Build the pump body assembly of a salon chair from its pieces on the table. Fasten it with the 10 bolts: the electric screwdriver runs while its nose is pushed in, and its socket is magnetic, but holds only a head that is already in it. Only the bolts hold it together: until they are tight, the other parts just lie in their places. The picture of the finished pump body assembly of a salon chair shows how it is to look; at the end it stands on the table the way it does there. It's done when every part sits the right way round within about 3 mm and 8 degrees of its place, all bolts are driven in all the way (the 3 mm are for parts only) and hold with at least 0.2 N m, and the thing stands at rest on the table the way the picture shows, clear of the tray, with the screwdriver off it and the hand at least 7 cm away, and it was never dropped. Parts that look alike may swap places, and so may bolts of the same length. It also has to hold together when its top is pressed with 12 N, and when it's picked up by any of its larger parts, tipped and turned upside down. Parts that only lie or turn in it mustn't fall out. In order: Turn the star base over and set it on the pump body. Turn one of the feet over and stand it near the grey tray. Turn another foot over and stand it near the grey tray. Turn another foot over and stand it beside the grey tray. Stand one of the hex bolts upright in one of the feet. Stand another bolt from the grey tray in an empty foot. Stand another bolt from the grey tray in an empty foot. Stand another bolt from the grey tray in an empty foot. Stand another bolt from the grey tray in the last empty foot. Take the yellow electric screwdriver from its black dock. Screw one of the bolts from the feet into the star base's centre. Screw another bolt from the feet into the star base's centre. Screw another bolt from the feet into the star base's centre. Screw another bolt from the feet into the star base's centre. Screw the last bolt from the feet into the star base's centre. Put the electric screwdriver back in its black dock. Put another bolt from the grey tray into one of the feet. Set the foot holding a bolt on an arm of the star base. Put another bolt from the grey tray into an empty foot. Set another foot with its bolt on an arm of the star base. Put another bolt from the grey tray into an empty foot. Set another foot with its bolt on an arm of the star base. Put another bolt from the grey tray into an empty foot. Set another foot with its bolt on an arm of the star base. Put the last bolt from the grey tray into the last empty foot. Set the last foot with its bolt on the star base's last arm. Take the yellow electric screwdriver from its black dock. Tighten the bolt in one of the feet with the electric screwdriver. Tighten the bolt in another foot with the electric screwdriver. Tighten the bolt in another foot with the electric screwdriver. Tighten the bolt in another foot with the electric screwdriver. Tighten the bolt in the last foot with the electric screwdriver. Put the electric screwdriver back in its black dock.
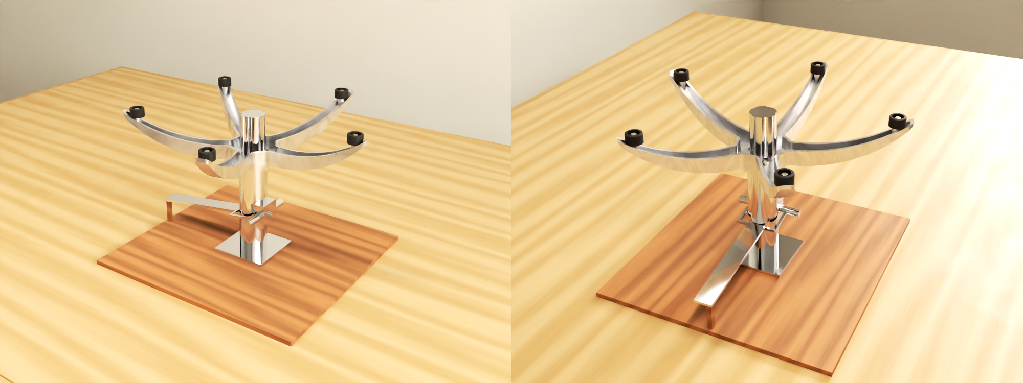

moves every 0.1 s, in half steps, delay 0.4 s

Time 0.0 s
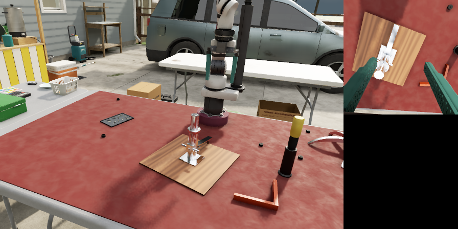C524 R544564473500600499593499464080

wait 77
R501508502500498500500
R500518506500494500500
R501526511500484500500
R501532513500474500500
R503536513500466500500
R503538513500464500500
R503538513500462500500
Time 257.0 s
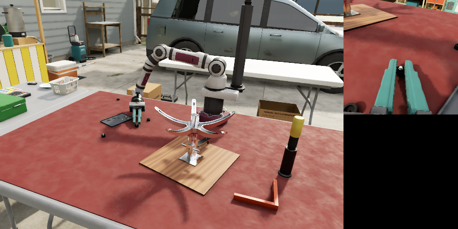C524 R461636526509532406400503492013

R504476516499478518497
R505486520499466529500
R502496523499456537500
R498500522501446546500
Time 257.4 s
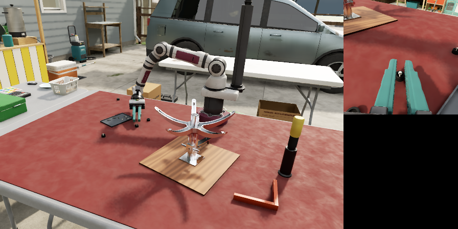C524 R461632526509532406400502491016

R492502523499440551500
R486502521499438553500
R483502518501438554500
R482502516501438554500
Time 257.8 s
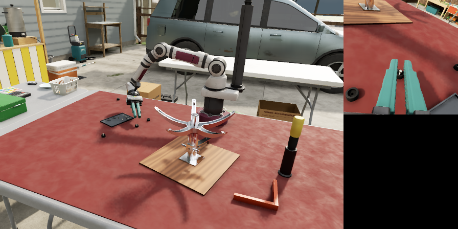C524 R461629530523535409406484470010

R480502514501438554500
R476500513499438553500
R475498510499436553500
R475498510500436556500
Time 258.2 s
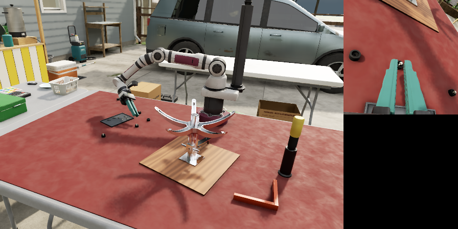C524 R458630535546550427445451432010

R473498510500438556500
R473498508501438554500
R474498506501438554500
R474498506501438554500
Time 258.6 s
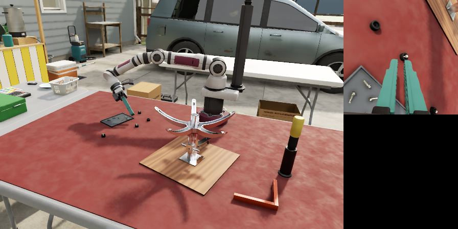C524 R453630538552567446493440420010

R473496508500438556500
R473496508500438556500
R473498508501440552500
R474502506503446546500
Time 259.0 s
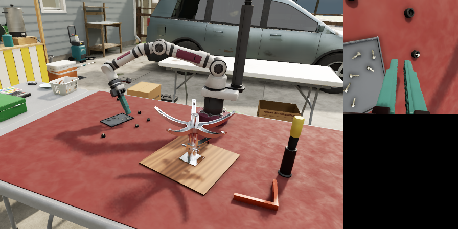C524 R447629539539587469557451433010

R474506506500456539500
R476514504501468529500
R481522503501480519500
R489526503499490510500
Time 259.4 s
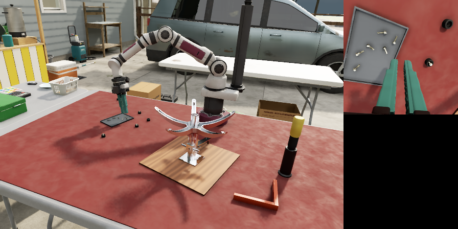C524 R441629540514597481592480467010

R495524503499498504500
R500514502
hold
hold
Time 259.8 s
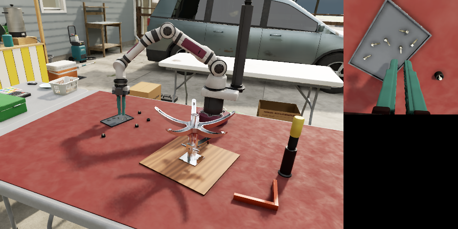C524 R437631540500599483599497486010

hold
hold
hold
hold
hold
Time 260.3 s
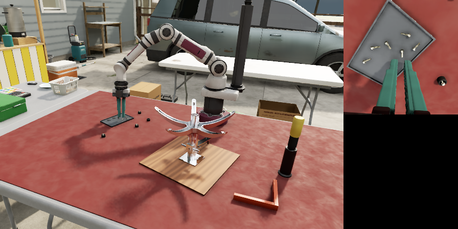C524 R437634541499598482599499487010

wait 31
R501502504
R501504511500498500500
R504506517500496500500
R504510524500494500500
R503514521
R501516513
R501514504
R500512500
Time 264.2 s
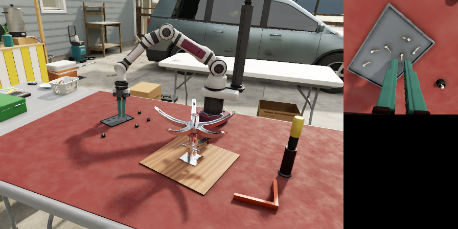C524 R437635543499598482599499489010

R500508500
R500506500
R500504500
hold
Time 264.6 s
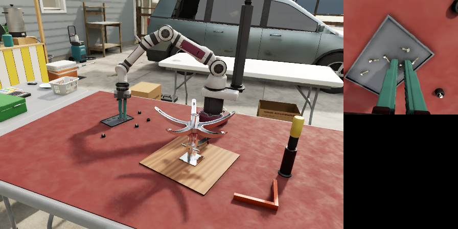C524 R437638546499598482600499490010

R500502500
R500502500500500500490
hold
hold
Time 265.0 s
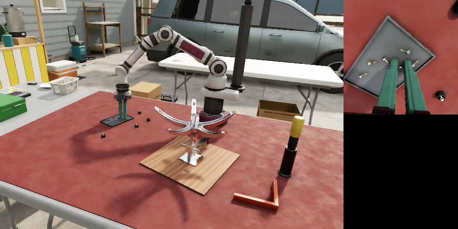C524 R437639546499598482600499490010

hold
hold
hold
hold
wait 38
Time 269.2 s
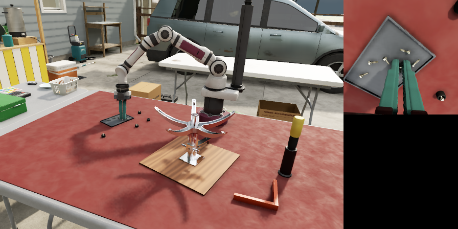C524 R437639546499598482600499490006

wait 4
R502494500
R502482500
R506472501497510495500
R510472502494522490500
R517480504488538481500
R526488504484550473500
R528496503481558468500
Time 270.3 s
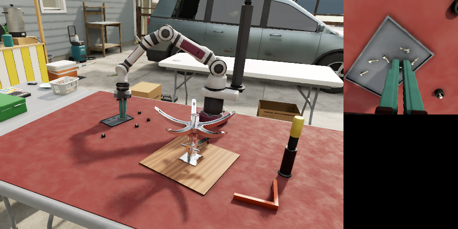C524 R438638546499598482600499490006

R529498501482564466500
R527498501480568464500
R527498501481568462500
R527498499481568460500
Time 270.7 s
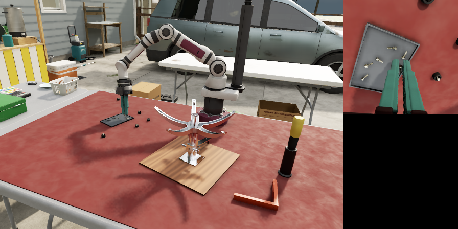C524 R442633547507596473591483462006

R525496498481566460500
R523494498479566460500
R521494497480566458500
R521494497480564458500
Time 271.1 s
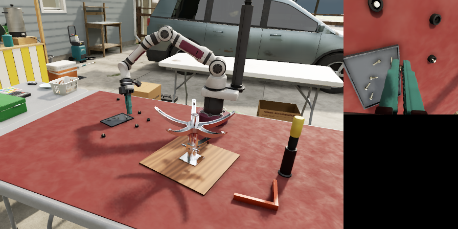C524 R447633548513588455556456430006

R519494499478564457500
R516492500476564457500
R516490500476562457500
R515488500476562455500
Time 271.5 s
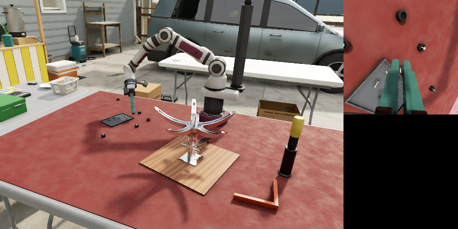C524 R452632547512579439510438422006

R512490501476560455500
R512490501474560456500
R512492503472560456500
R511490505470560455500
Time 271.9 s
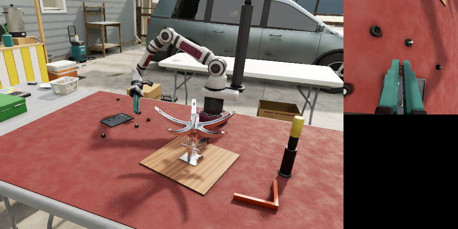C524 R456631547503565424457432441006

R509490506468558455500
R509490506468556457500
R510492509466556456500
R512494511467552461500
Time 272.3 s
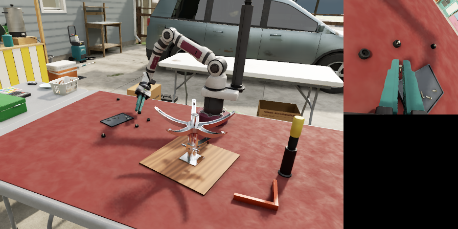C524 R459629547483550415415448487006

R514498512470546465500
R512508509476538473500
R511520507480528481500
R507526504488516489500
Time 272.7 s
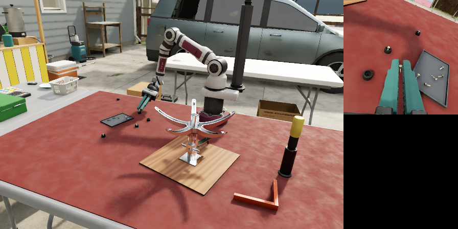C524 R462627549461538416408479533006

R504526501
R502518500
R500508500
hold
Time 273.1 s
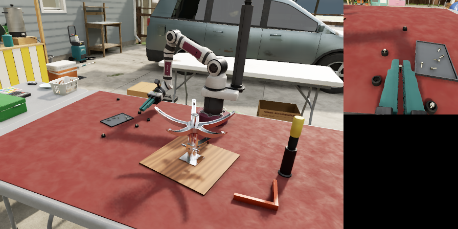C524 R464629550447532421417503556006

hold
hold
hold
hold
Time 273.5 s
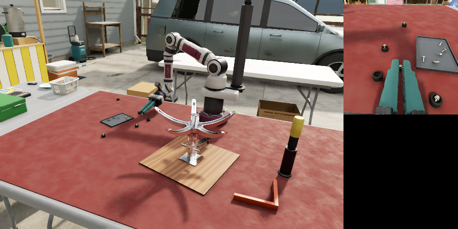C524 R464632550447532422418504557006

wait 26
R502500499
R510500494
R519500488
R531502483
R536502480
R532502481
R524504486
R515506491
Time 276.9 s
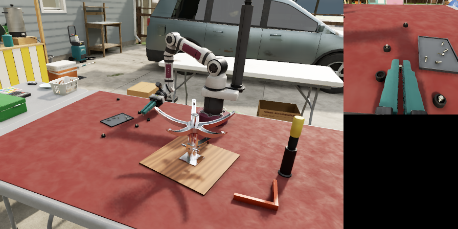C524 R466632549447532422418503557006

R507508496
R500508498
R500508500
R500506500
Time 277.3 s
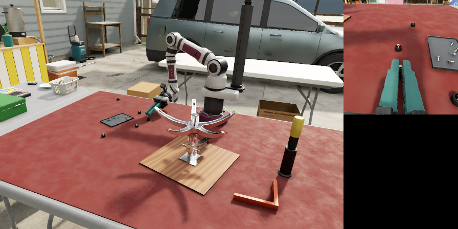C524 R473632545447532422418503557006

R500504500
R499504498
hold
R499502498
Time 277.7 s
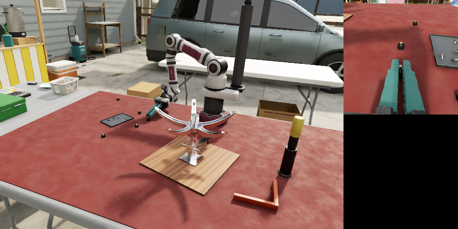C524 R474634545447532422418504557006

R499502498
R500504498
hold
R500502500
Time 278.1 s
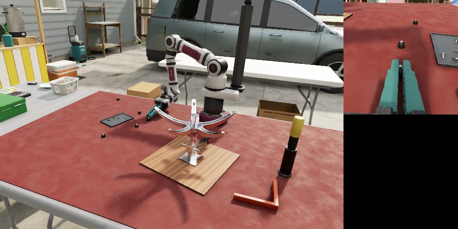C524 R473635544447532422418504557006

hold
hold
hold
hold
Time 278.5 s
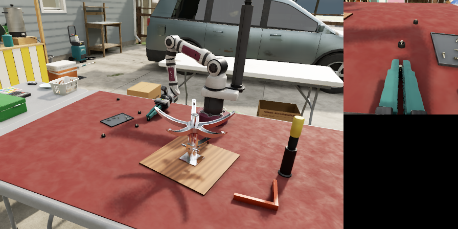C524 R473635544447532422418504557006

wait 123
R498502500500500500515
R498502500500500500508
hold
hold
hold
hold
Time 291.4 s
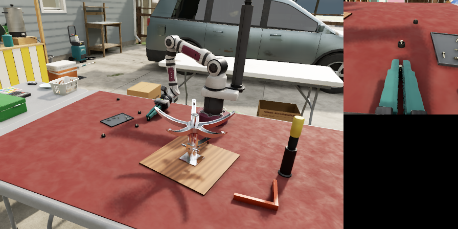C524 R473636544447532422418503557013

hold
R500496500
R500490500
R500482500
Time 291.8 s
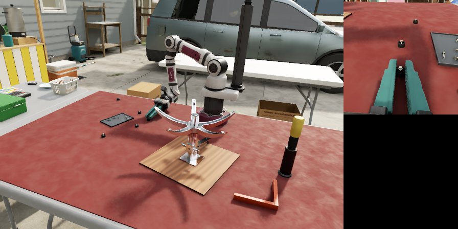C524 R473636544447532422418504557014

R502472499
R508450494500496502500
R513428491499490504500
R517410488500478508500
R521400483501464513503
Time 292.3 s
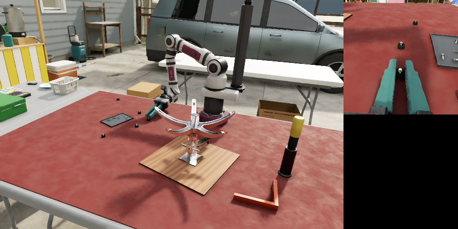C524 R473634544447532422418503557014

R528394478499446518500
R533398477498432522503
R536412478497424522500
R539424475496422524503
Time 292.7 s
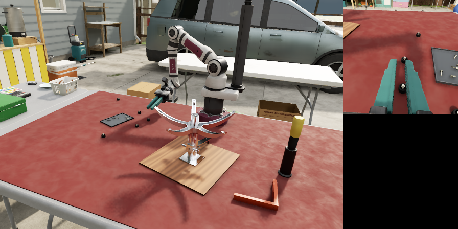C524 R475620543452532418414501551014

R542434471494420523500
R545440468492420523503
R550448467491420520500
R552454466491420520503
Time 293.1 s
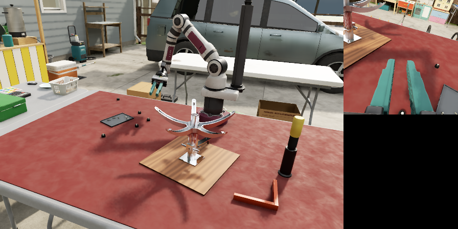C524 R482600539486529405401488511020

R557460463489420518500
R559466461489420518503
R562472460490420516500
R562476458490420514503
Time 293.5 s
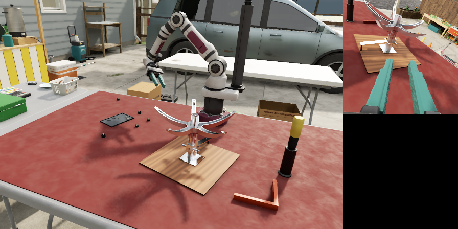C524 R491588533534528410413472459026

R565480457488420514500
R567484457489420512503
R567488457489420512500
R565492457489422512503
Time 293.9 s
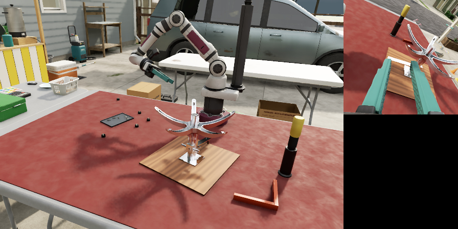C524 R502581525574531440453460422032

R565494457491422510500
R565496457491420510503
R567498455491420510500
R567498455492422508503
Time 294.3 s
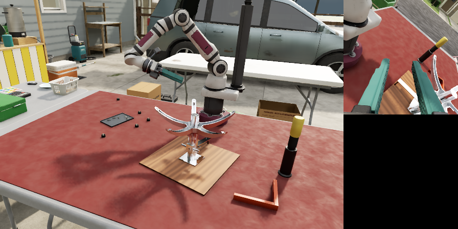C524 R515577517592536486506452412038

R569500456492422508500
R571502456492422508503
R569504456492422508500
R569506454494422509500
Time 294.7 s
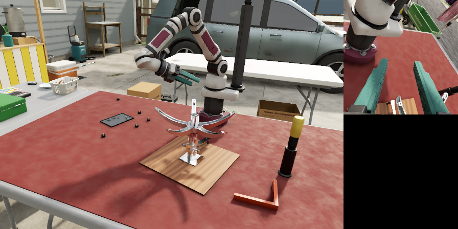C524 R528577507583544535555450433044

R571510454493422511500
R571514456493422511500
R571516456493422511500
R571516454493422511505
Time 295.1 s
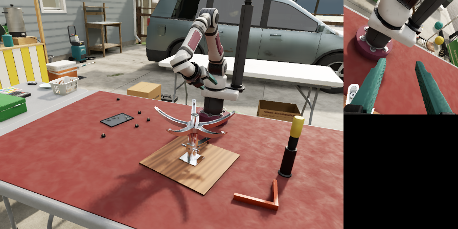C524 R542577498548551571585452477050

R574518453491422512500
R574520453491422512500
R571522454490422514497
R569522456490422514500
